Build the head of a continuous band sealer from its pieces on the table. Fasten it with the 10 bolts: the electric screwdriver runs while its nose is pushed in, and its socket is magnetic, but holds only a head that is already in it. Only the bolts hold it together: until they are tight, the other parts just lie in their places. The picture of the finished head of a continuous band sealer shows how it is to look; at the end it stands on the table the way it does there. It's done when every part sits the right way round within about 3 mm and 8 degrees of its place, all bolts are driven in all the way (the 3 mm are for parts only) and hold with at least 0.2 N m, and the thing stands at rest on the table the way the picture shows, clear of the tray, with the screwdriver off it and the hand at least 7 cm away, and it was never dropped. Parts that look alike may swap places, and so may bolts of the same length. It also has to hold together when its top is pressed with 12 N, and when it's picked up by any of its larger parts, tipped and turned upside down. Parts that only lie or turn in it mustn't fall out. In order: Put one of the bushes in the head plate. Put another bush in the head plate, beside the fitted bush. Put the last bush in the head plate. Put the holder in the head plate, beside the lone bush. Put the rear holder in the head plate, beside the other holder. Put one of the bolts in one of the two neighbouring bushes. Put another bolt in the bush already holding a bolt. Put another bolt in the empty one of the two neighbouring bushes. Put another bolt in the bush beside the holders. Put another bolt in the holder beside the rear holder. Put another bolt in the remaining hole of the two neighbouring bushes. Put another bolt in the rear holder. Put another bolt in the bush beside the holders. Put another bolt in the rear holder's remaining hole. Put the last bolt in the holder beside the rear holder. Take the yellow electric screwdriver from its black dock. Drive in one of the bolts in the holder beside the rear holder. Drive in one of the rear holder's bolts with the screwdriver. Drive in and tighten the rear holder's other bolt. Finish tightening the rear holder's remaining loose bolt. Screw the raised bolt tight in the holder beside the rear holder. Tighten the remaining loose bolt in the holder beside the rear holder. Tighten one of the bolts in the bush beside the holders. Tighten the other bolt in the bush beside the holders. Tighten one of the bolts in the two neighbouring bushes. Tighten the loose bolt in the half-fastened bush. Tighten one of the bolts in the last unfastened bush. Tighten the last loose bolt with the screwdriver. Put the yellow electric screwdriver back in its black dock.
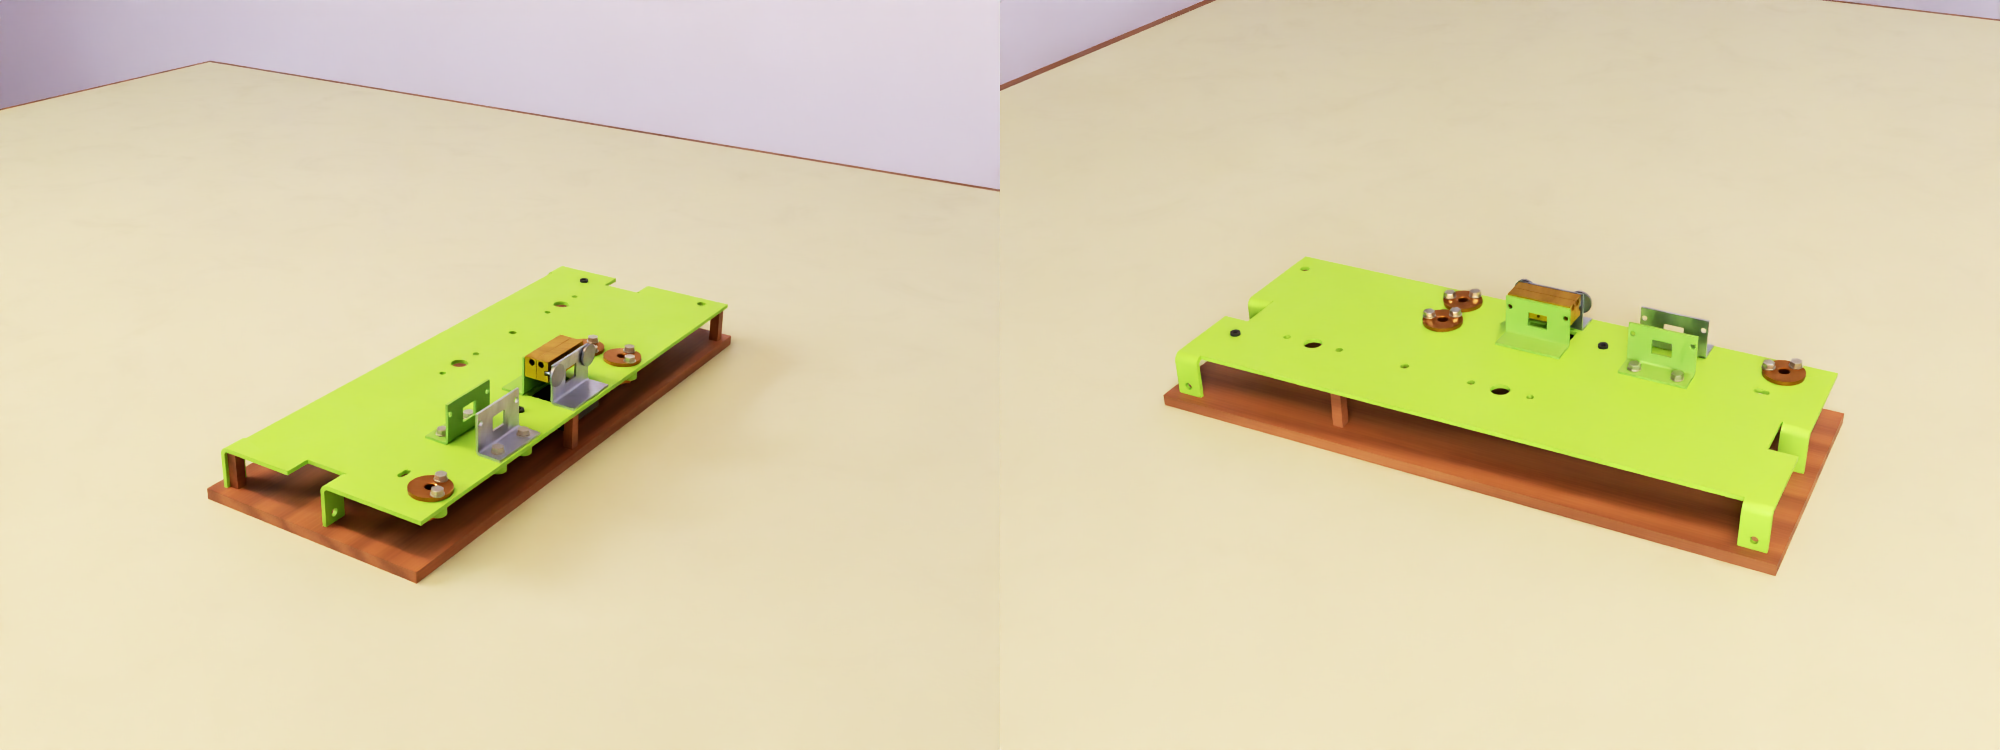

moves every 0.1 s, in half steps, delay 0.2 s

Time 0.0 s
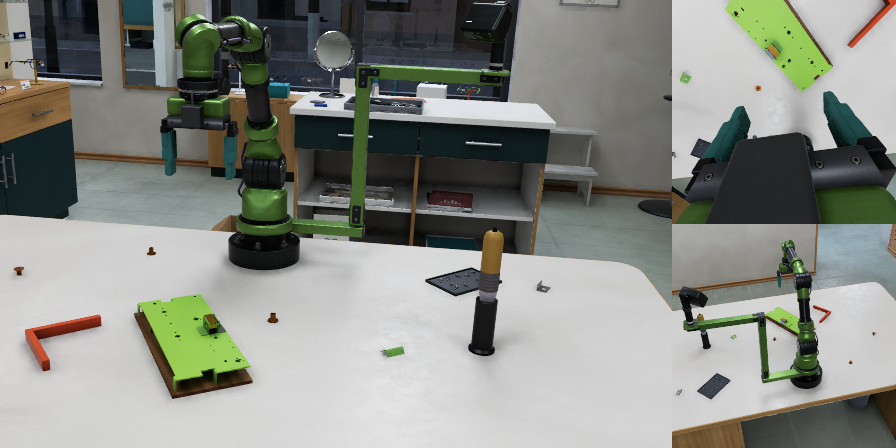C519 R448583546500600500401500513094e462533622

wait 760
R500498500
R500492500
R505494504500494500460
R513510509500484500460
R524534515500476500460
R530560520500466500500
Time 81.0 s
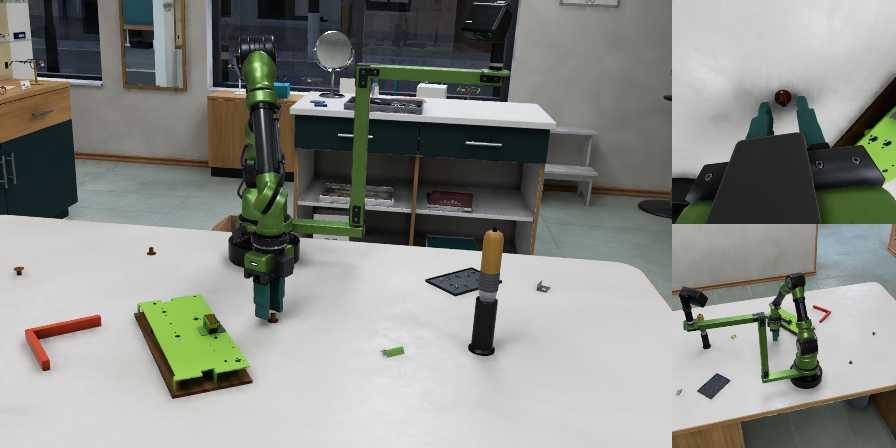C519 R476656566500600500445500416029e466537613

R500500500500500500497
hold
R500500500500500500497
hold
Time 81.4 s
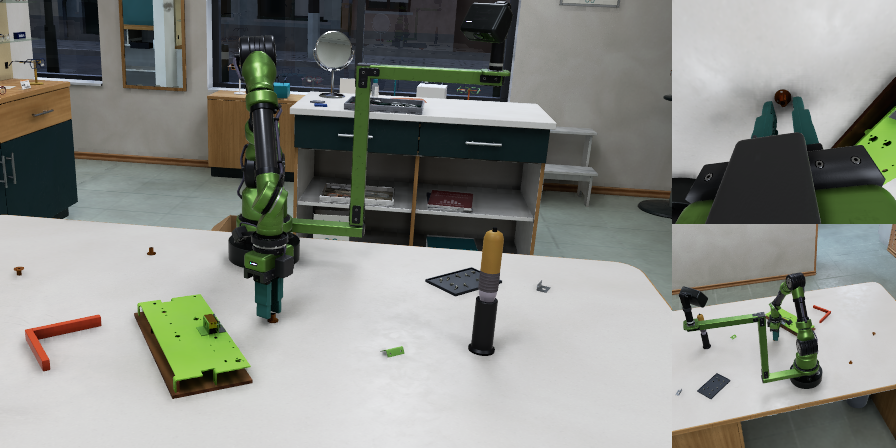C519 R476656566500600500445500416023e466537613

R500500500500500500497
hold
R500500500500500500497
hold
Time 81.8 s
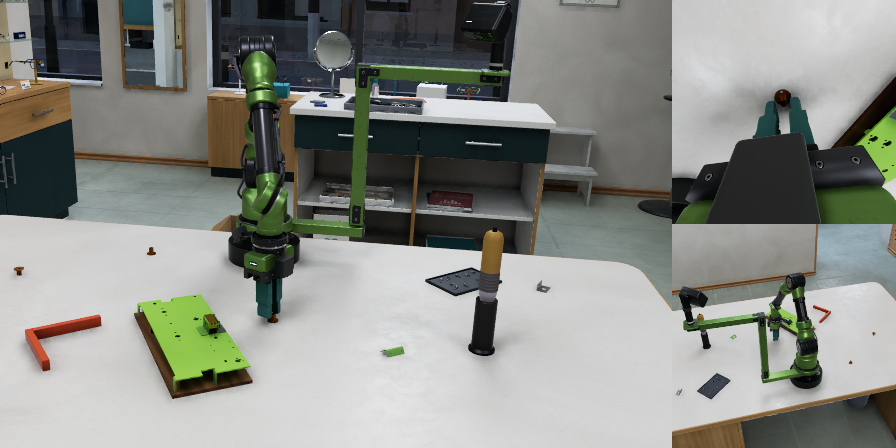C519 R476656566500600500445500416017e466537613

R500500500500500500497
hold
R500500500500500500497
hold
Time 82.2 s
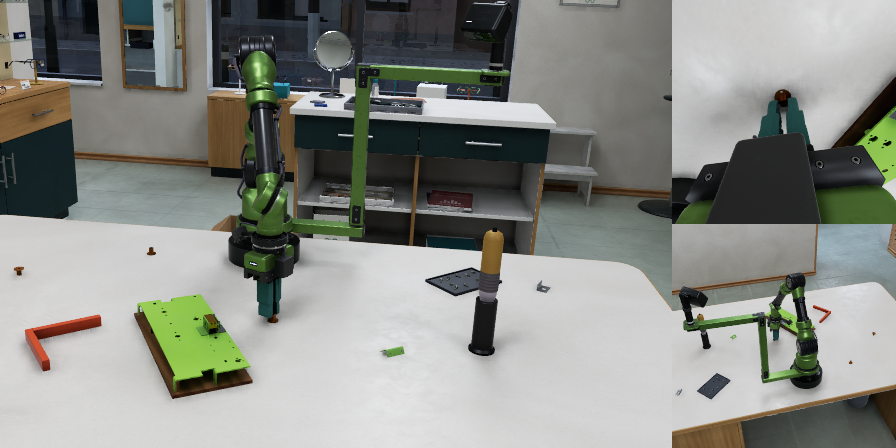C519 R476656566500600500445500416011e466537613

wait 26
R500492500
R500484500500500503500
R503480497503500508500
R505480494508500515500
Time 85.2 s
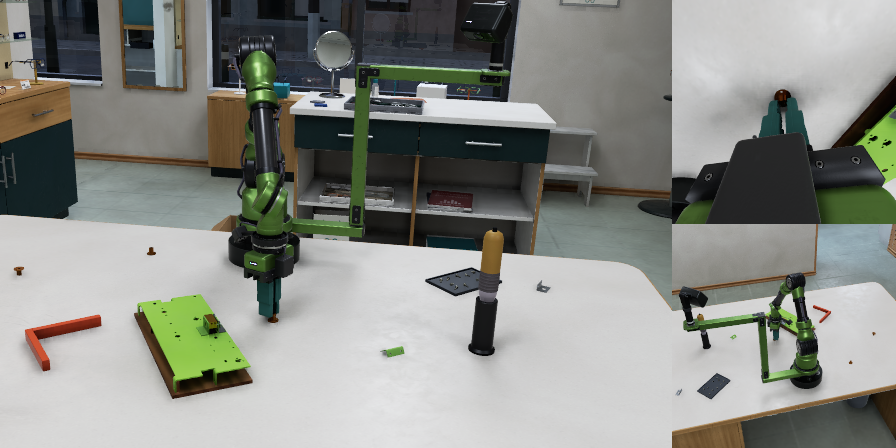C519 R476656566500600500445500416010e466537613

R508486491513498522500
R512494489516496527500
R513498488516496530500
R512498486516498530500
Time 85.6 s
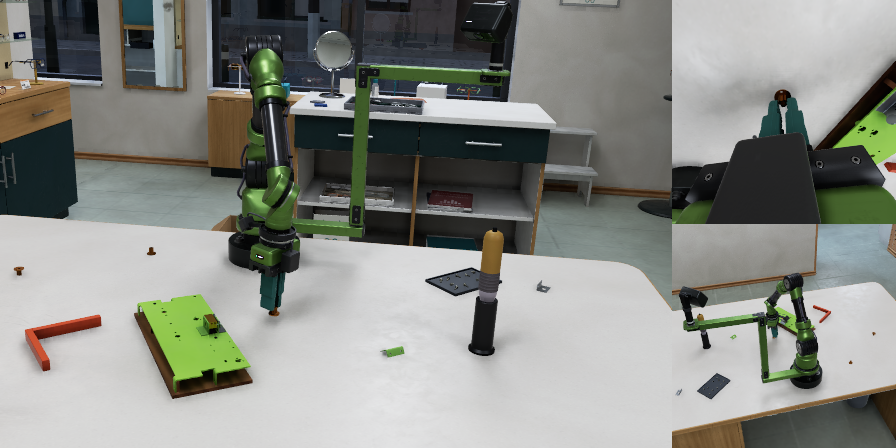C519 R477652565490599506446499416010e470537613

R510498488515498531500
R513498488515498531500
R513498488518498531500
R512498486519496530500
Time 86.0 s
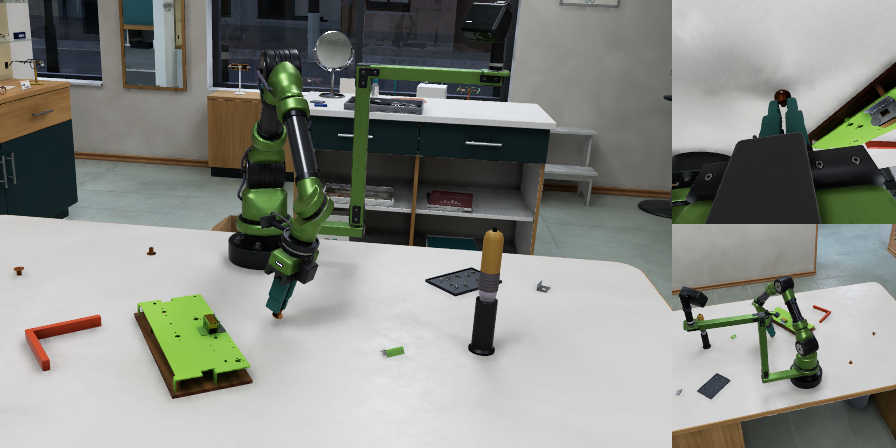C519 R480651562468593517448498415010e479544605

R512498486519496530500
R512496486516498530500
R510496488516498530500
R512498489518498531500
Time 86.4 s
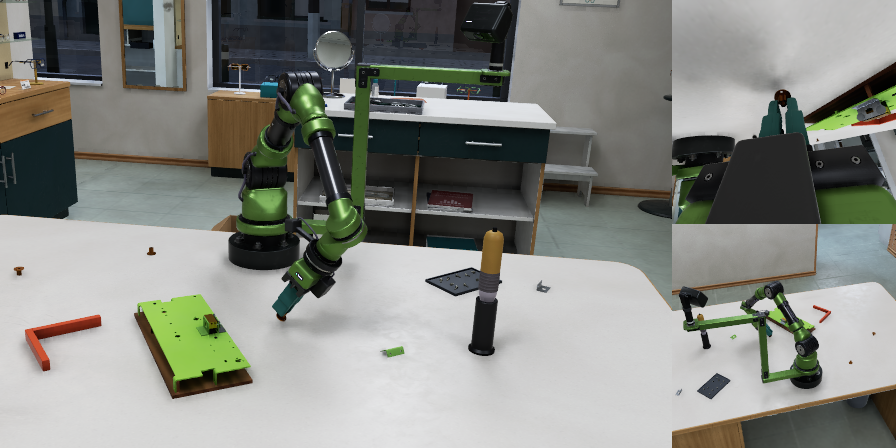C519 R483651559447580528451498413010e489554597

R512498489519498530500
R512498486519498530500
R512498486518498528500
R512500489516498527500
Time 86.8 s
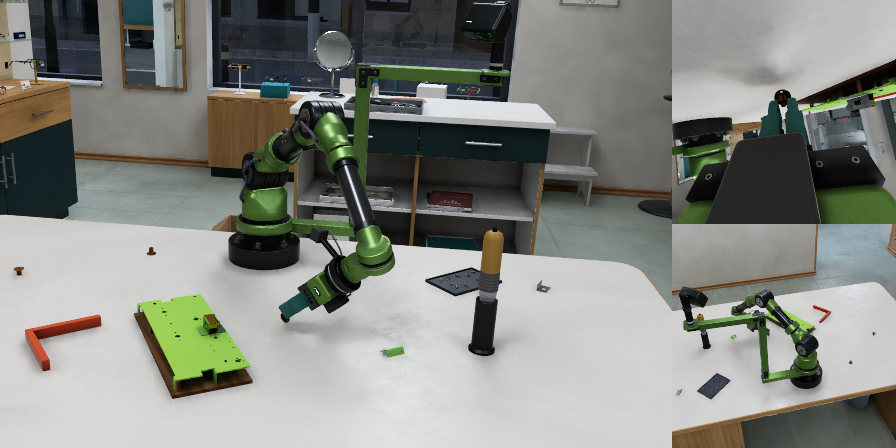C519 R485650557431562537452498412010e500567592

R509504492513500525500
R508508494511500518500
R504514495
R501516498502500504500
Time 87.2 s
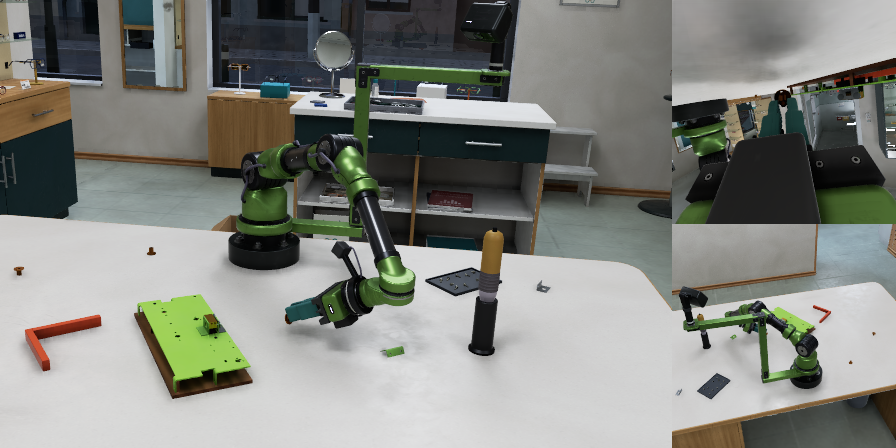C519 R488650554420542542453500412010e509583590

R500514500
R500510500
R500506500498500499500
R501504498
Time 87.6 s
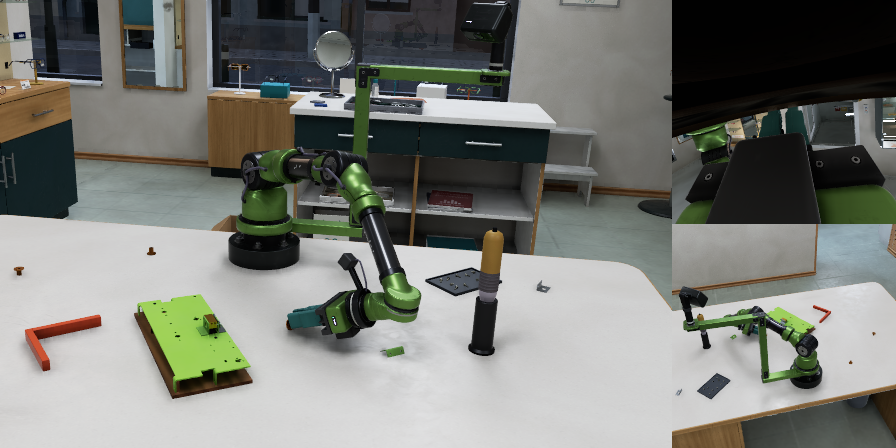C519 R488653554418537543453500412010e510589589

R503506497500500497500
R503506497
R503506500498500499500
R503506500498500499500
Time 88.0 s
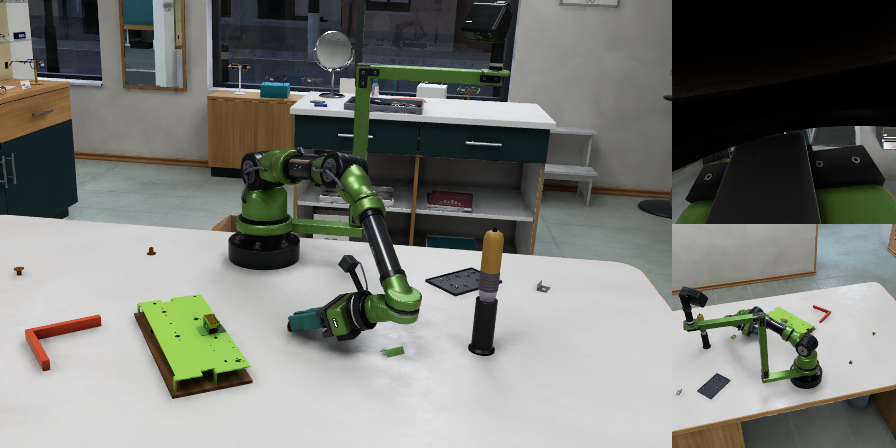C519 R489654553418538543453500412010e510590589

R503508500500500497500
R503508497500500497500
hold
R501502498498500499500
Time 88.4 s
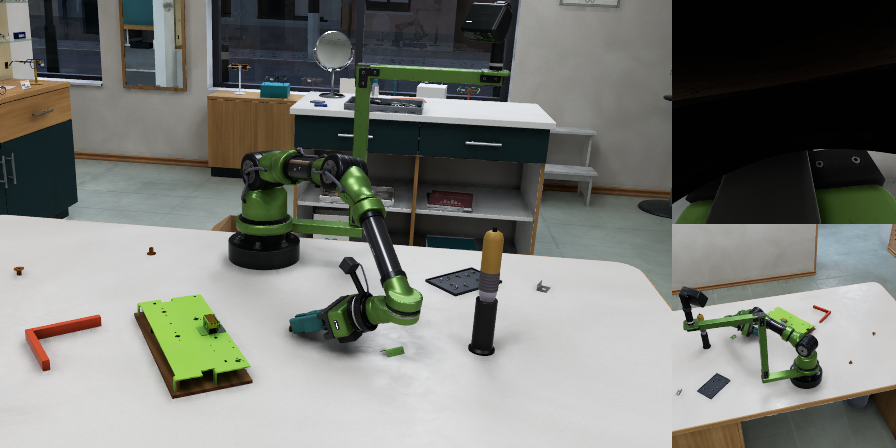C519 R490655553419539543453500412010e510591588

hold
hold
hold
hold
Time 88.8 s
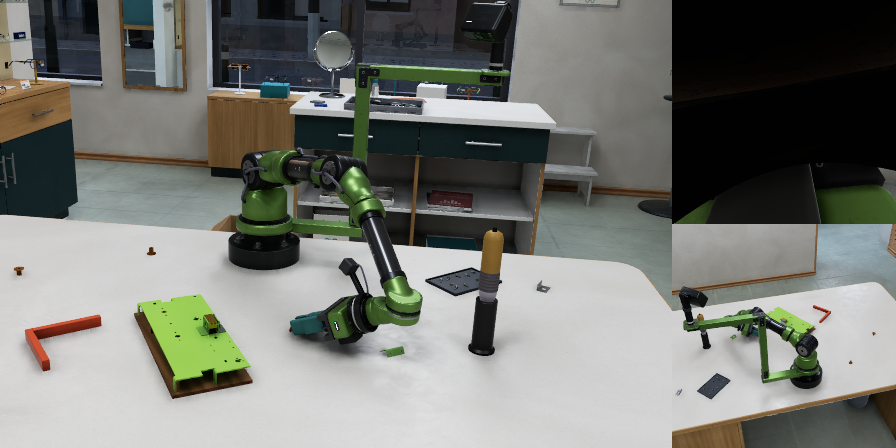C519 R490656553419540543453500412010e510591588

hold
hold
hold
R500502500498498499521
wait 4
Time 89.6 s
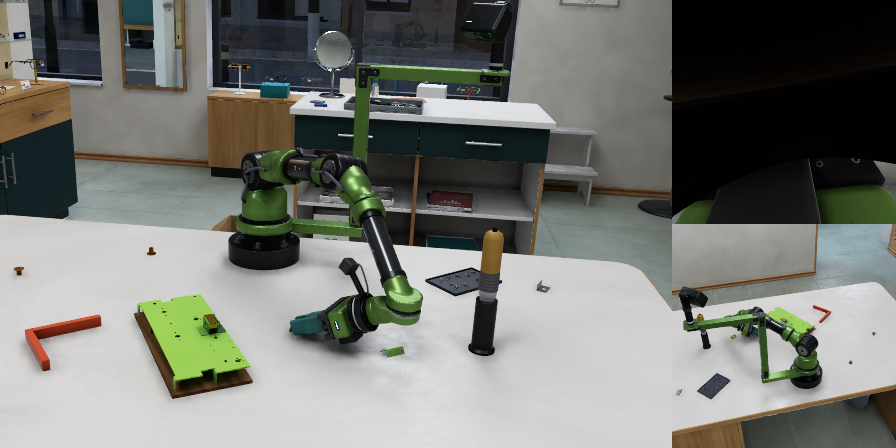C519 R490656553419540542454500411010e510590588

hold
hold
R501492498
R500482500
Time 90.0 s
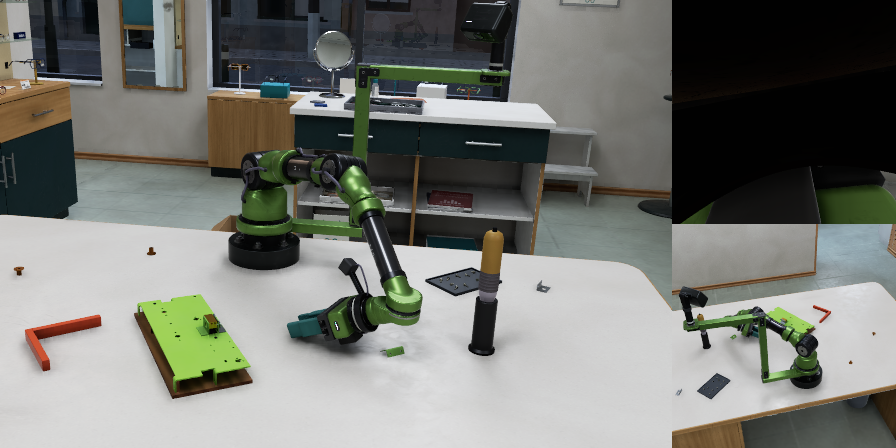C519 R490656553419541542454500411031e510590588

R500476500
R500474500
R502482501
hold
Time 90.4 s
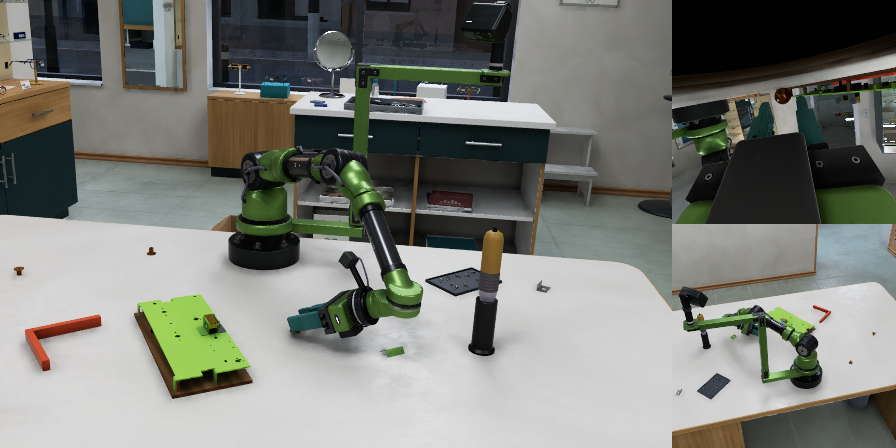C519 R490652553419541542454500411031e510588589

R500500500
hold
hold
hold
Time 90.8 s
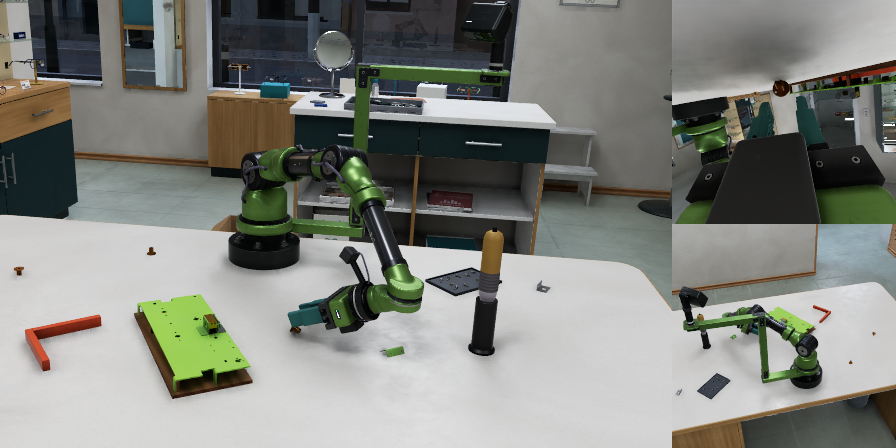C519 R490650553419541542454500411031e510586590

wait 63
R500496500
R500488500
R500482500494504498500
R500478500480510496500
R500482500467516493512
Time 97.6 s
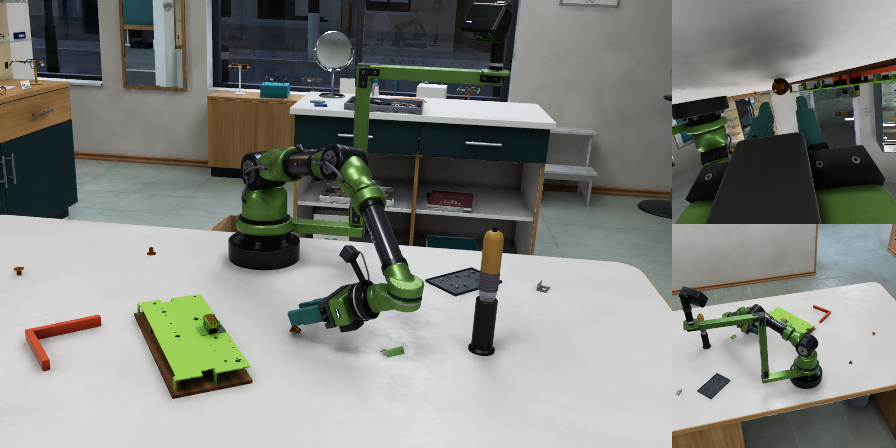C519 R490649553419541542454500411031e510586590

R500490500455524488500
R500498500449530485500
R500500500449534485500
R500500500452536485500
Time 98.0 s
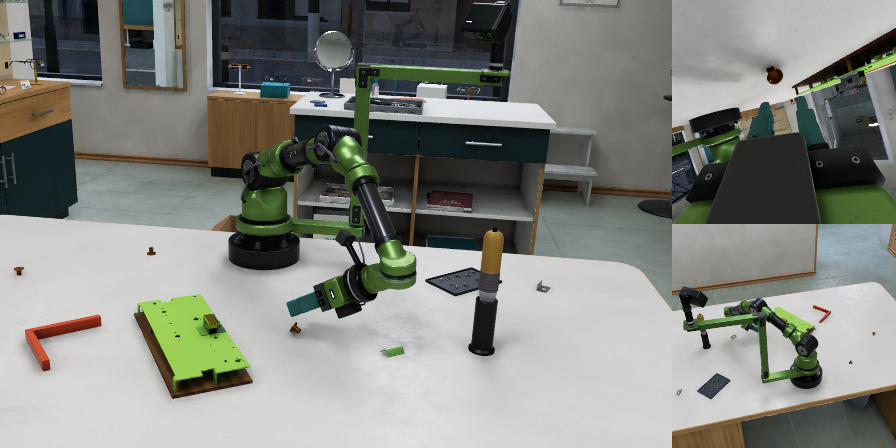C519 R490646553426555540443483419037e506575591

R500500500453538484500
R500500500455542482500
R500500500458544482500
R500500500462544480500
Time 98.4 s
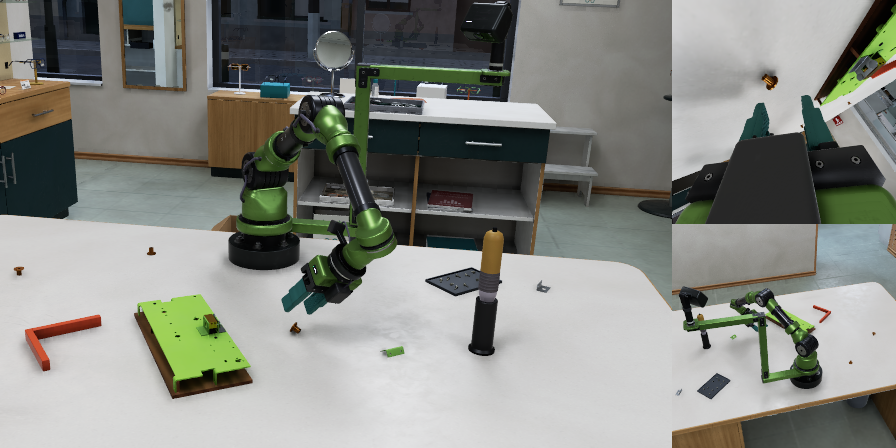C519 R490646553444576534422466447043e497561595

R500500500464546480500
R500498500466548478500
R500498500470550477500
R500498500474550475500
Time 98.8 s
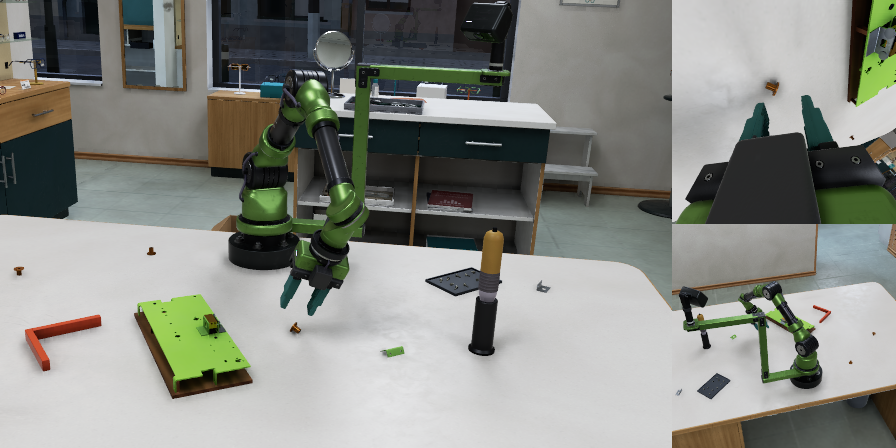C519 R490646553466591524406468486043e490551601

R500500500475552473500
R500500500479552472500
R500500500484552470500
R500498500486552470500
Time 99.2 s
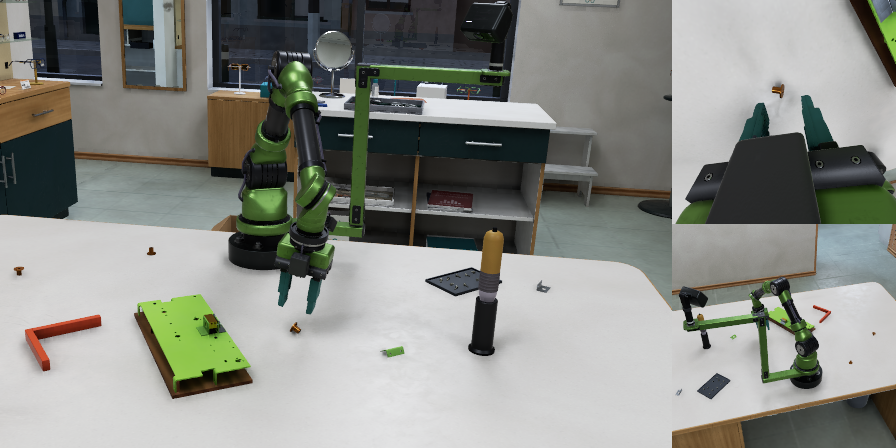C519 R490646553490599512405487528043e482543607

R500498500488550468500
R500500500492550467500
R500500500496550465500
R500500500499550462500
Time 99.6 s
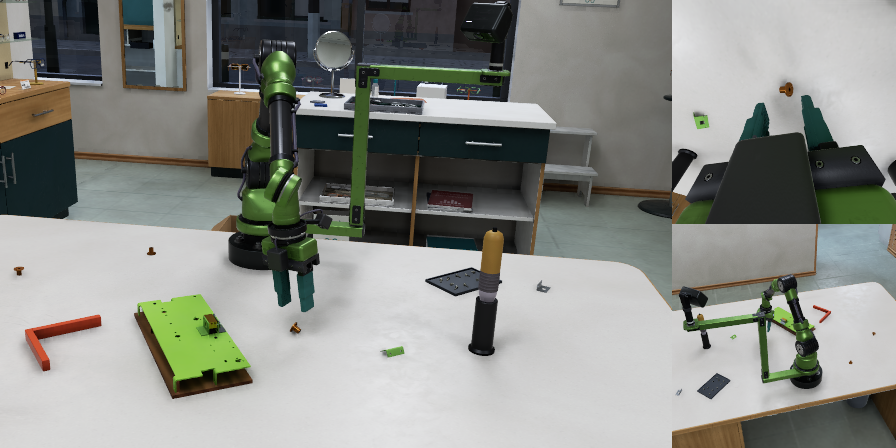C519 R490646553512599502420509559043e475538612

R500500500500548460500
R500500500503546460500
R500500500507546458500
R502500501511544457500
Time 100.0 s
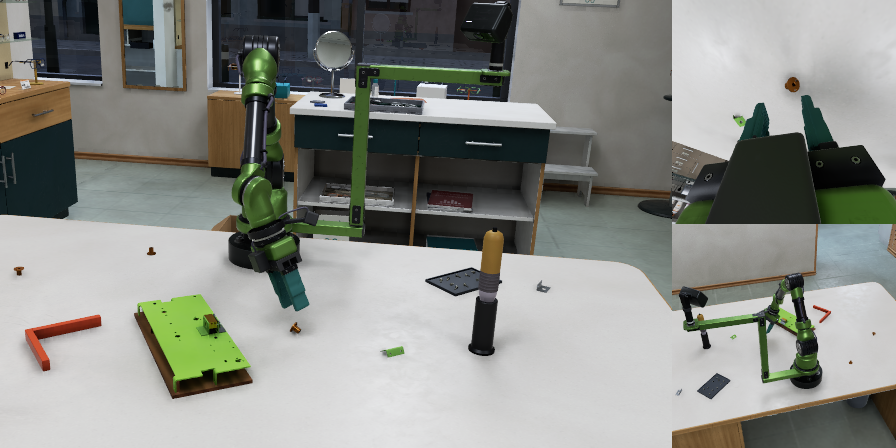C519 R490646553540591488457530585043e466537613

R500500500512542455500
R500498500514540454500
R500500500516538453500
R500500500518534452500
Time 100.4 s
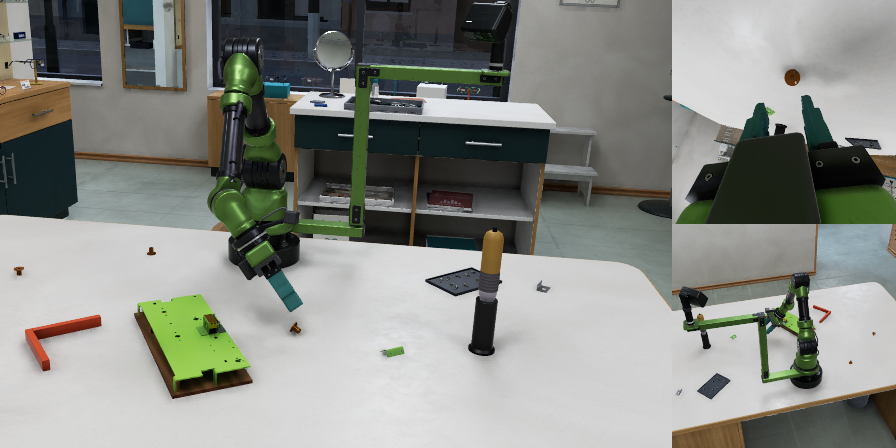C519 R490646553561576477497531595043e458539611

R500500500519530450500
R500504500518526458500
R500512500515518468500
R502516501510510479500
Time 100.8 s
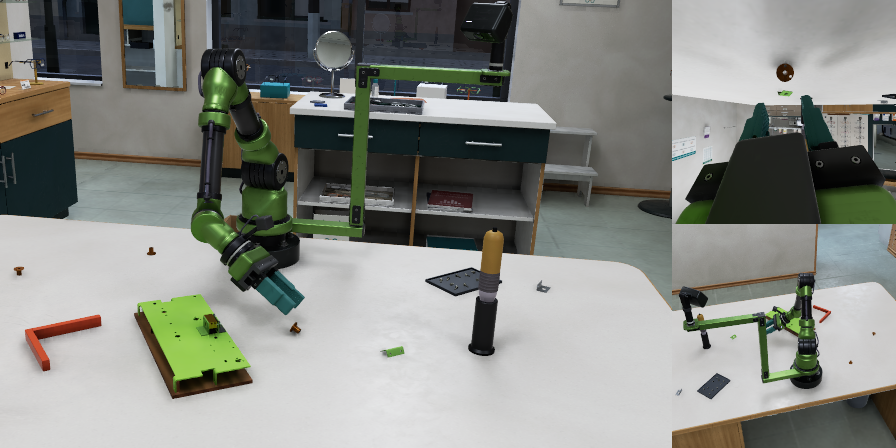C519 R490646553577555467531513594043e449545606

R500514500
R500510500501502498500
R500506500
hold
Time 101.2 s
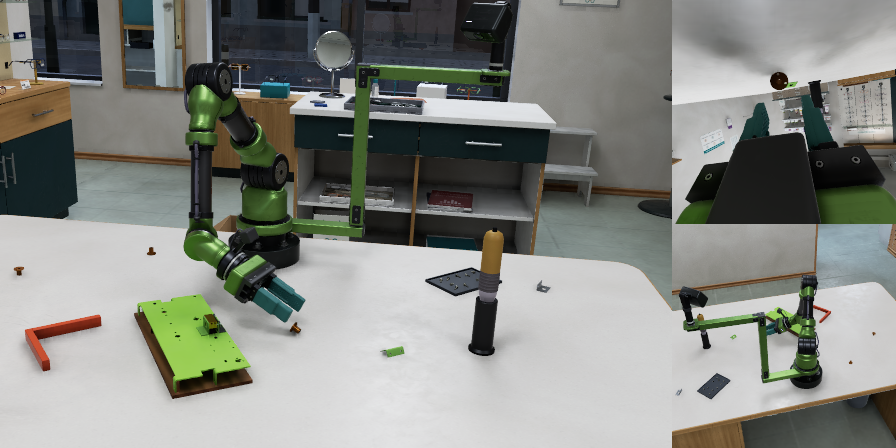C519 R490649553582544464541500591043e443550601

hold
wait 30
R500506500
R500514500
R500522500
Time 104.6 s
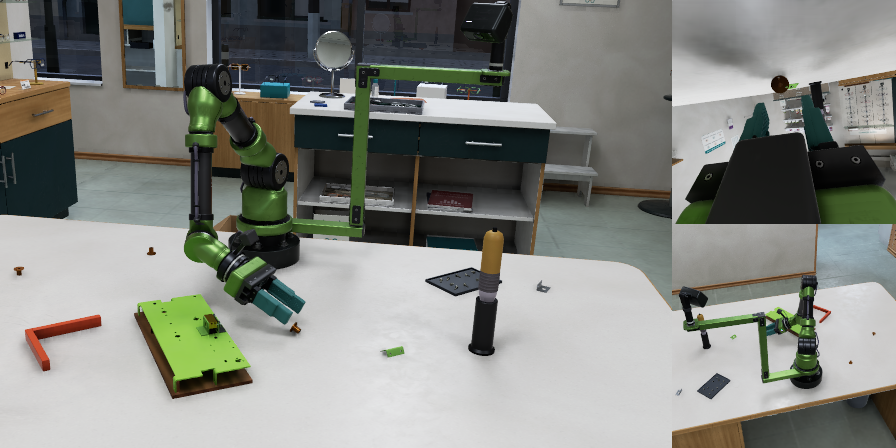C519 R490649553582544463541500591043e443551601

R500524500
R500522500
R501518498
hold
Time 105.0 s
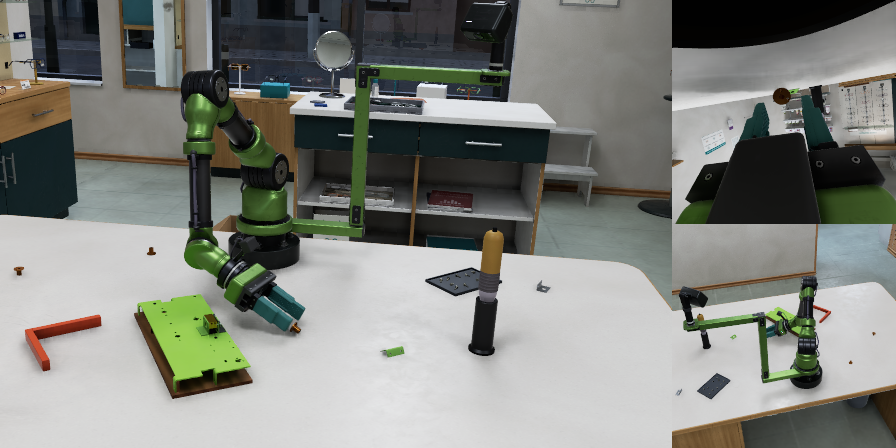C519 R490653553582544463541500591043e442554598

R502502501
hold
R500500500500500500460
R500500500500500500460
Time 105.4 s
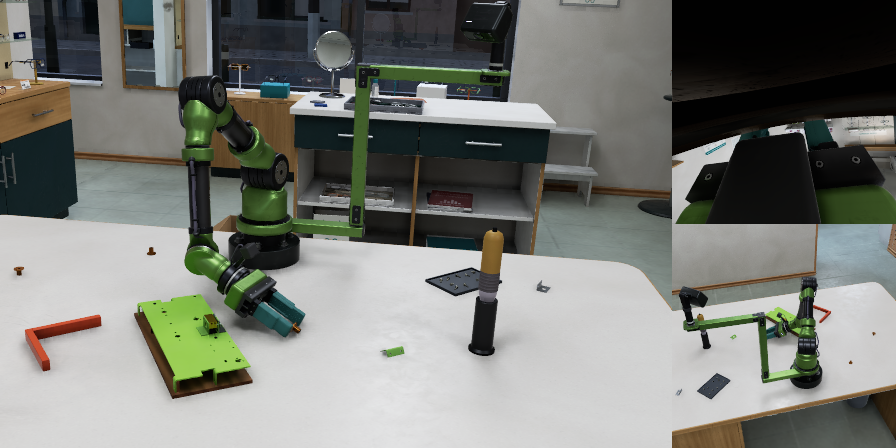C519 R490656553582544463541500591043e441556597

R500500500500500500460
hold
R500500500500500500462
hold
hold
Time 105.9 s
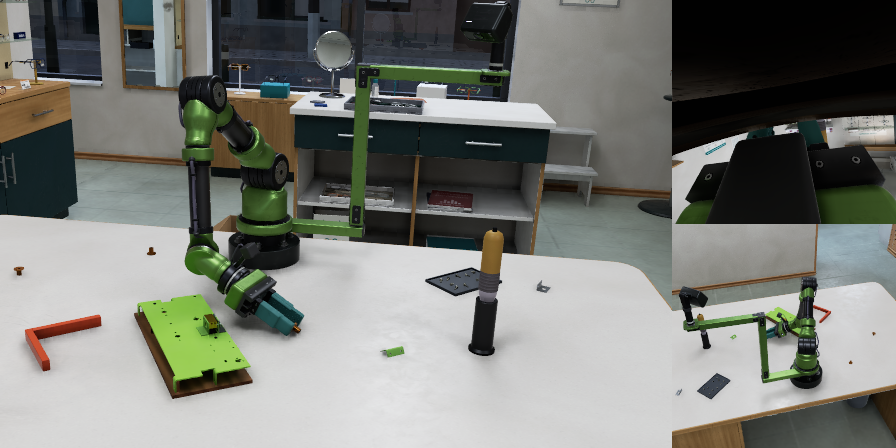C519 R490656553582544463541500591024e441556597

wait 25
R500498500
R499490502
R494480500504500501500
R481470497515504507500
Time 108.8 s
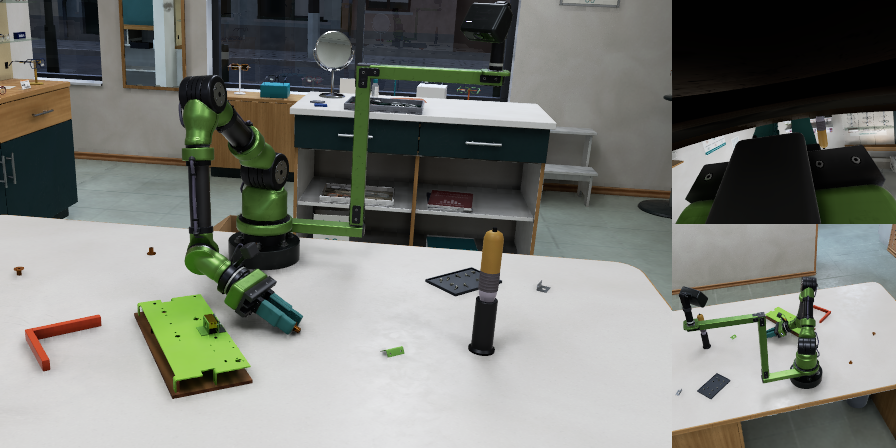C519 R490655553582544463541500591020e441556597

R470466495525506511500
R459470496534508516500
R450478497541512520500
R447484497543514524500
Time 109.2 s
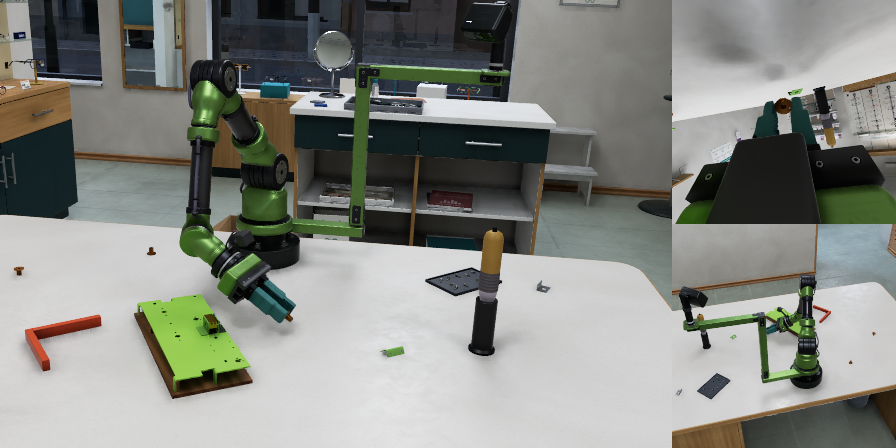C519 R485649553578553467544490589020e446549602

R446486496543516524500
R446488496542518525500
R447490497539520525500
R449490495537522527500
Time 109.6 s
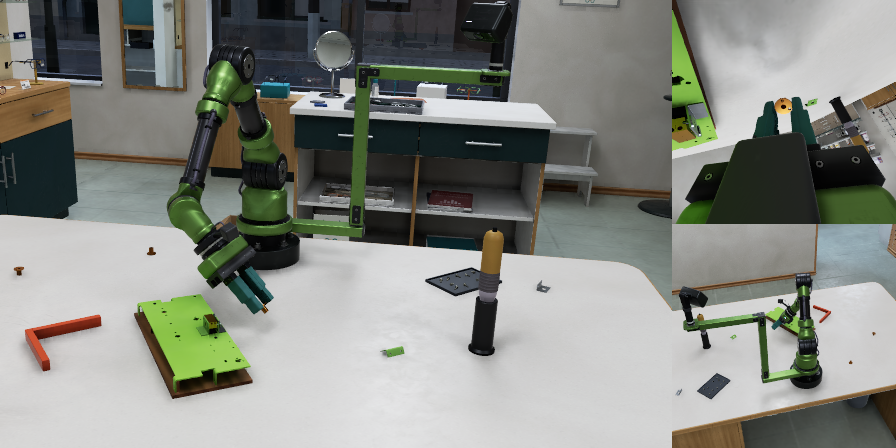C519 R474645552564574480556472578020e454542608

R449492495536524529500
R449494495535524530500
R447498497532524530500
R450504497529524530500
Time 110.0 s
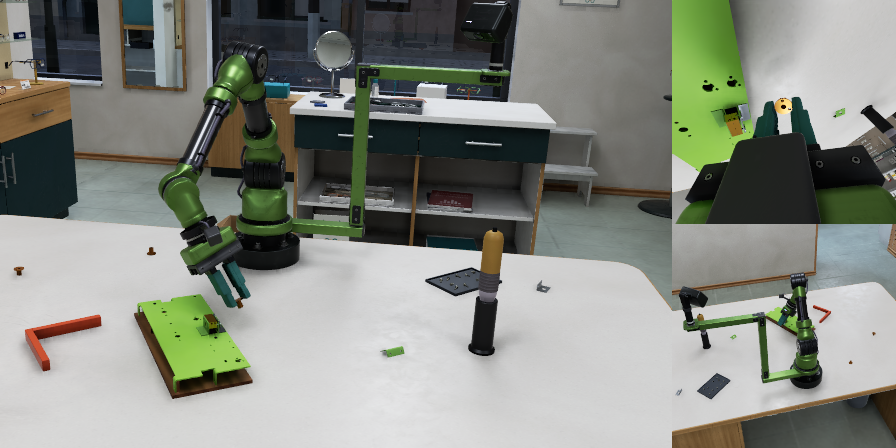C519 R464644551547588492572467561020e460541608

R453508496526524528500
R464514498520518523500
R477518499513512516500
R489516498
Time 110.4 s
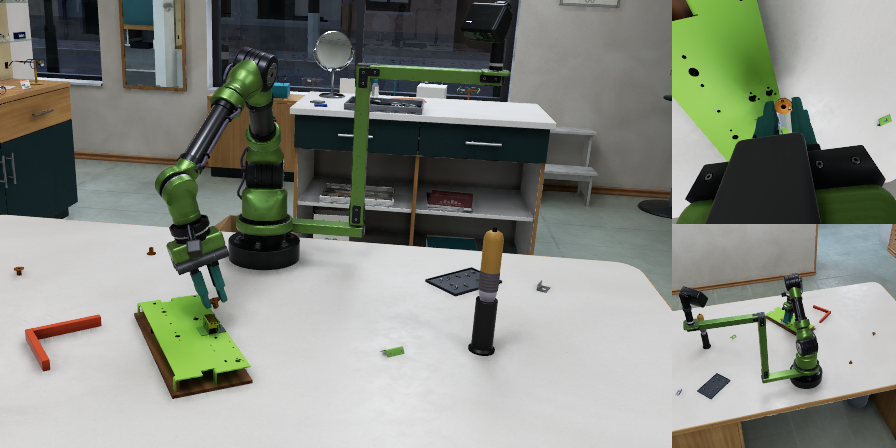C519 R452644550525597507589474538020e466543604

R496512499
R500506500500500500500
hold
hold
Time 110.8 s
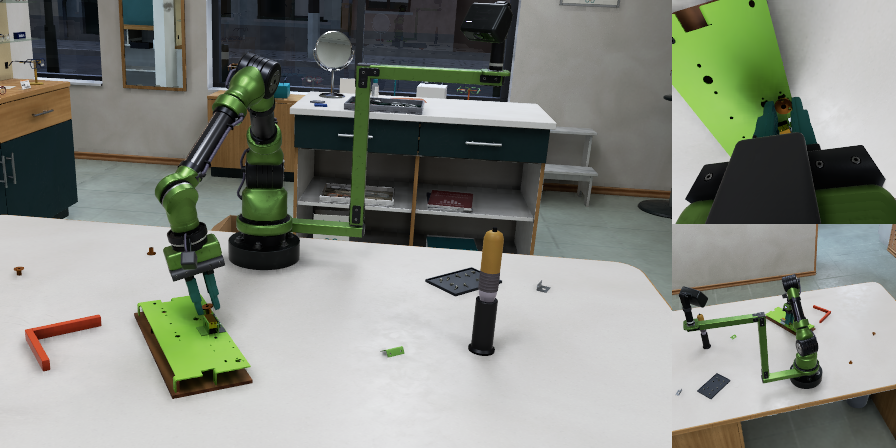C519 R450647550520597510591477534020e467546601

R500500500
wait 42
R500500500500498500500
R502504501499490502500
R502506501500486503500
R502506501502490501500
R500506500500496500500
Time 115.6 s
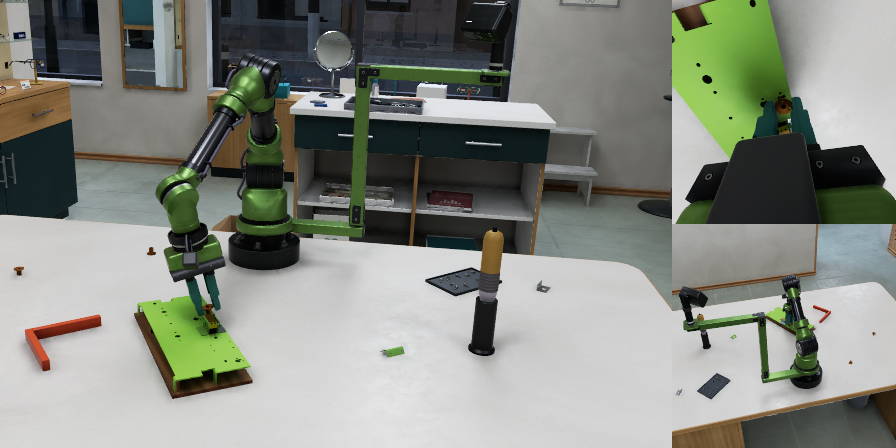C519 R450648550520597511590478536020e467546600

R500506500
R498504499
R497502500
R496502499
